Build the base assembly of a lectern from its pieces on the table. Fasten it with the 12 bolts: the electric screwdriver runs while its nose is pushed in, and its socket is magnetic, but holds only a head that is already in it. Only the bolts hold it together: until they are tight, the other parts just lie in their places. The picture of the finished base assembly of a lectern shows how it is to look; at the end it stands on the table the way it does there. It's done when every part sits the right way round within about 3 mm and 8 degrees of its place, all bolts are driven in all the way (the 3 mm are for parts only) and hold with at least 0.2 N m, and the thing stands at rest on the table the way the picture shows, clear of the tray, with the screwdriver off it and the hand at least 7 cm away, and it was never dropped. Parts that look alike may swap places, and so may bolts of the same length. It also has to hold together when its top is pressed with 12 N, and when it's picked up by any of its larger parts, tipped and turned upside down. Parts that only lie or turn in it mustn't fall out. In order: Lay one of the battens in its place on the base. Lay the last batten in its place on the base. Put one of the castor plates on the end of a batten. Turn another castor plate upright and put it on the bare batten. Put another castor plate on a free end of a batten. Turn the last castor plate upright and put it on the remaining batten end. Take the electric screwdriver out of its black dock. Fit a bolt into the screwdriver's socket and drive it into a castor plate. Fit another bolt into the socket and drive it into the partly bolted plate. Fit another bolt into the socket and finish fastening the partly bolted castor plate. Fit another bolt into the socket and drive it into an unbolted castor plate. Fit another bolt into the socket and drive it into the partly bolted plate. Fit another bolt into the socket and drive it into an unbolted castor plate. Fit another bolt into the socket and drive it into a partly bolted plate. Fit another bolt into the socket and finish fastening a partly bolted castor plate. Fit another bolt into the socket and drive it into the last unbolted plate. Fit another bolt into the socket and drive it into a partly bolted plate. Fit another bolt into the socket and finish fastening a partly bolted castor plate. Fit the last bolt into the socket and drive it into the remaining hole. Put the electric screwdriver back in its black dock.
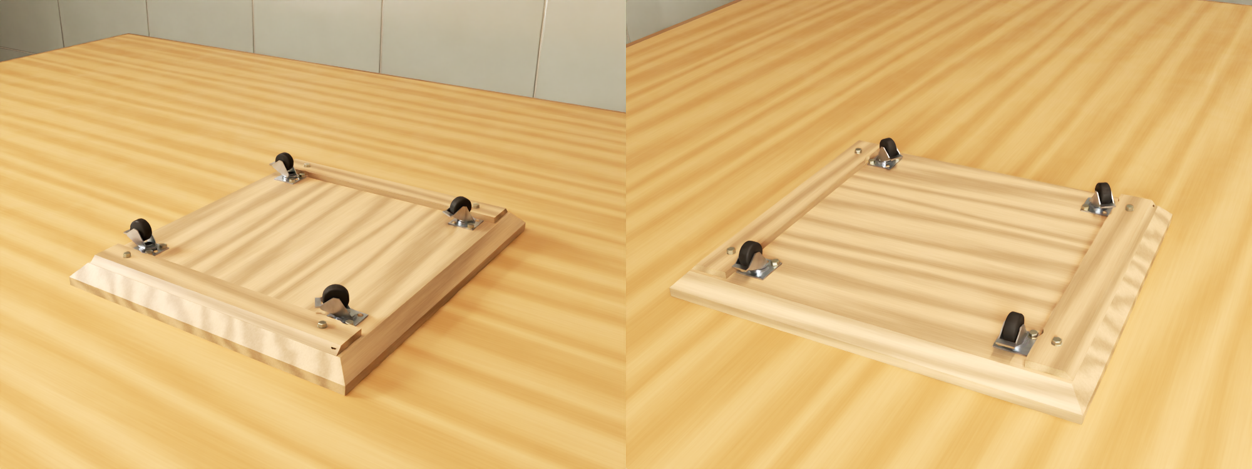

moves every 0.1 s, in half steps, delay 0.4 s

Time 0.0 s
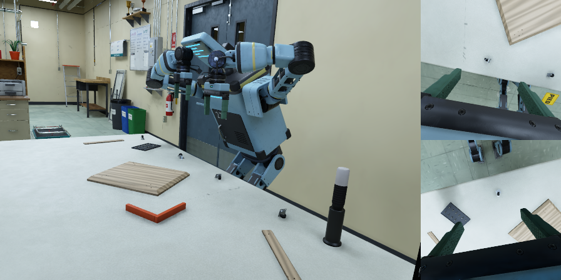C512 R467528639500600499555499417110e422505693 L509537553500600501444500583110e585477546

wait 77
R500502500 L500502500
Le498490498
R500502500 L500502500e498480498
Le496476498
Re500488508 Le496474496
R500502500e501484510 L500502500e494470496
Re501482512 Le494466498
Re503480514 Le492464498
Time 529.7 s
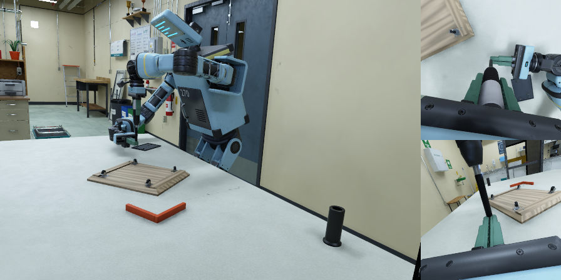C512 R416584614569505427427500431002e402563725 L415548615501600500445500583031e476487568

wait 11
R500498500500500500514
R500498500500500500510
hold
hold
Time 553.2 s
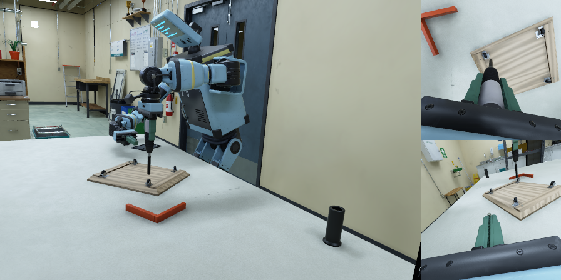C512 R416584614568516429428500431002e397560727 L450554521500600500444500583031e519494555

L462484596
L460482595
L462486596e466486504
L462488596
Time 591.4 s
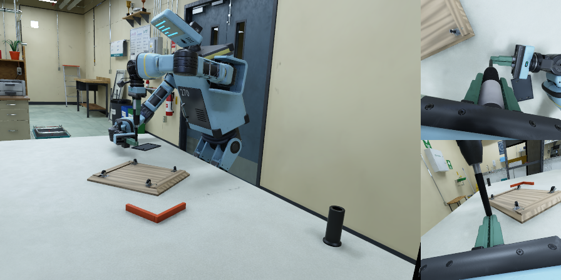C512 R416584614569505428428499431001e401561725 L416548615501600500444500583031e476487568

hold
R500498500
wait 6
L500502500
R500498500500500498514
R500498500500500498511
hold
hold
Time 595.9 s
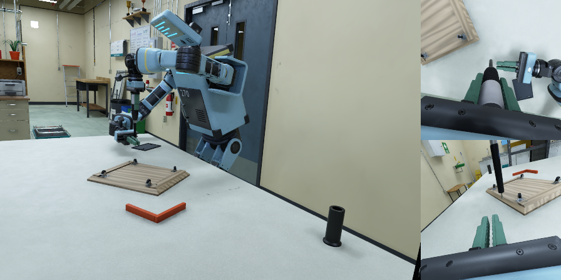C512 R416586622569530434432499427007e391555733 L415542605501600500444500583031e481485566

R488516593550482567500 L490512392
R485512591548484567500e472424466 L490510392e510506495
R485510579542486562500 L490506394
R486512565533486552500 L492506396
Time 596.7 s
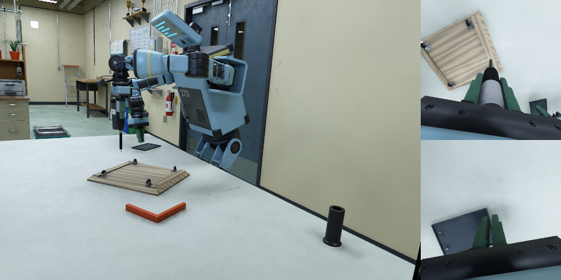C512 R412592657511599492450499413007e371523729 L411547560501600501444500583031e488490562

L490518434
L493520456
L495516478
L498510492
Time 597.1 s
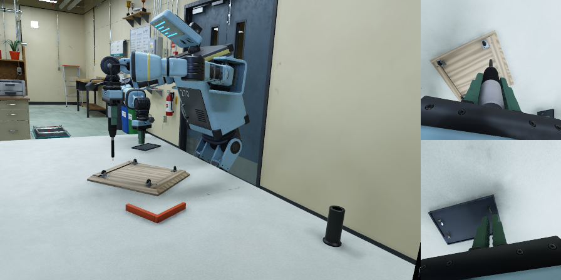C512 R411595661500600499453499412007e372523726 L409550538501600501444500583031e482493564

L500504500
hold
hold
hold
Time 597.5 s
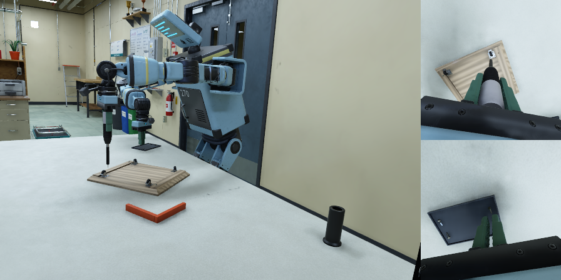C512 R412596661500600500453500412007e372523726 L409554532501600500444500583031e478496566

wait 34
R500502502 L500500500
R502508500 L502506500e498496502
R502514500500502500500 L502512502
R502518500 L502520502
R502524502500502500500 L504528502
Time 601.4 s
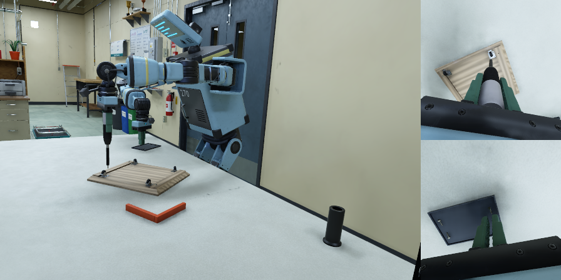C512 R412596662500600500453500412007e372523726 L409554532501600500444500583031e478496566

R502522500 L502522500
R500518500 L500514500
R500512500 L500510500
R500510502 L500506498
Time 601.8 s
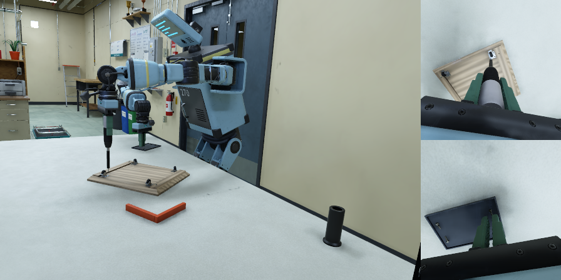C512 R412600662500600500452500412007e373525725 L409559533501600500444500583031e478497566

L500504500
hold
hold
hold
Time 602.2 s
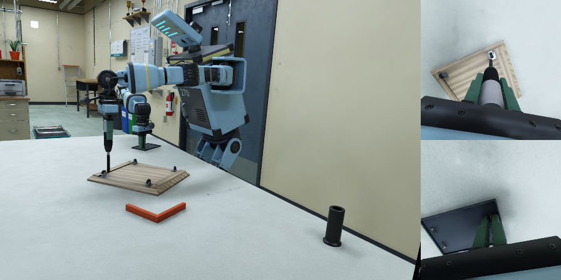C512 R412602662500600500452500412007e374526725 L409562532500600500444500583031e478499567

hold
hold
hold
hold
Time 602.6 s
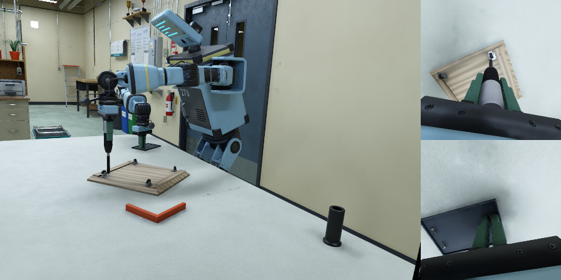C512 R412602662500600500452500412007e374526725 L409562532500600500444500583031e478499566

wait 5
R500506500500500500493 L500500500
L500504500
L500510500
L500512500
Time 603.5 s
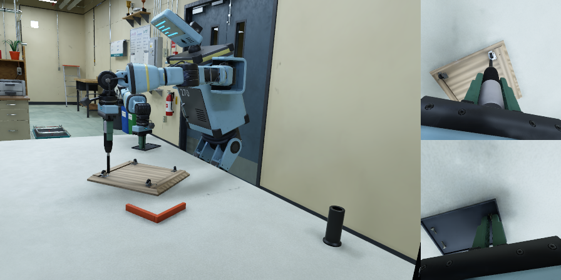C512 R412602662500600500452500412007e374526725 L409562532500600500444500583031e478499566

L500512500502500498500
L500518500
L500520502
L502518502
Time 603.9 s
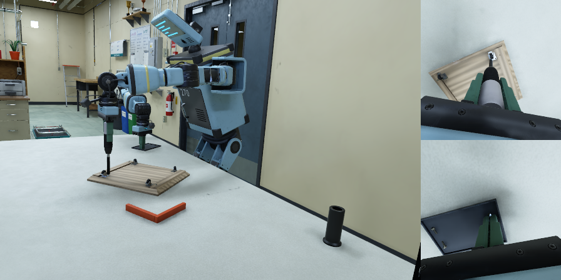C512 R412602662500600500452500412001e374526725 L409563532500600500444500583031e478500567

L502518500
L502518500
hold
hold
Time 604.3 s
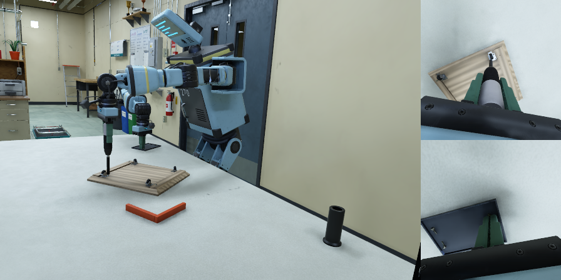C512 R412602662500600500452499412002e374526725 L409564532501600500444500583031e477501567

L502518500
hold
hold
L502518500
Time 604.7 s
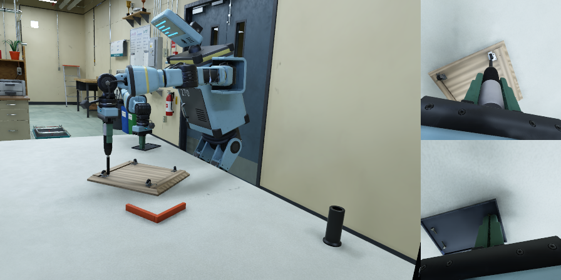C512 R412602662500600500452499412002e374526725 L409565532501600500444500583031e477501567

hold
hold
L500518500
hold
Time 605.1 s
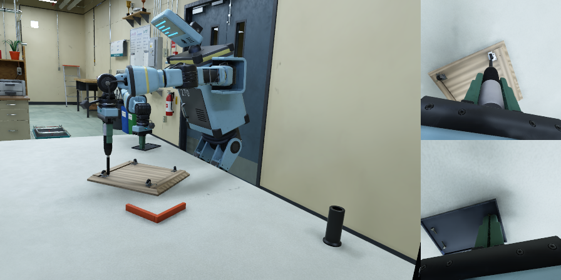C512 R412602662500600500452499412002e374526725 L409565532501600500444500583031e477501567

L502520500
hold
hold
hold
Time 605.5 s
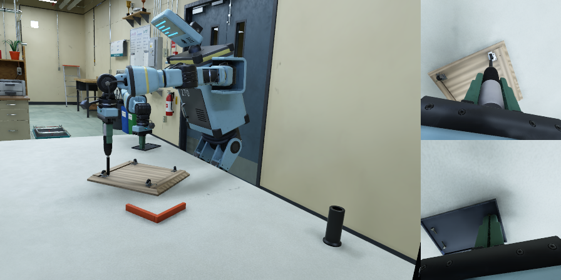C512 R412602662500600500452499412002e374526725 L409565532501600501444500583031e476501568

hold
hold
hold
L502520500
